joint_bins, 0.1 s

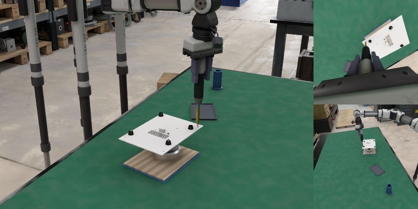R joints 68 100 -90 61 -80 97 23, 746 -388 266, -5 3 -100, -50 -86 0, 34. Torso joints 677. Base. Camera 1157 -1436 670, -43 81 -40, 88 47 -1

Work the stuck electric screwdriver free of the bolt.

128 128 128 128 128 128 128 1 128 128 128 128
